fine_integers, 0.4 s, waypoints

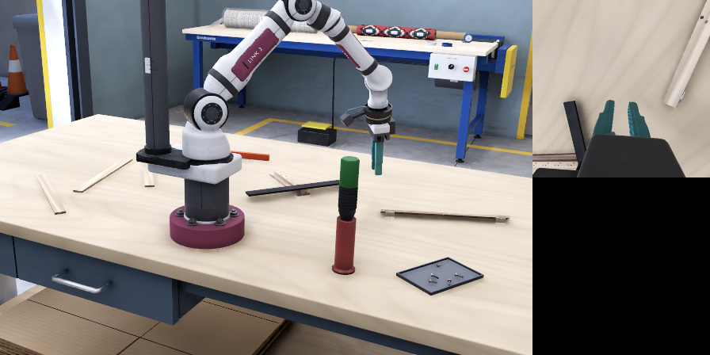R 380 -277 97, 23 2 -97, -81 -55 -20, 19. Camera -1171 -719 600, 85 42 -32, 44 -90 2
37956,-27722,9722,-26421,14261,-2992,1860

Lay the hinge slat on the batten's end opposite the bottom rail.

34644,-43008,7054,-23868,16790,-5854,1860
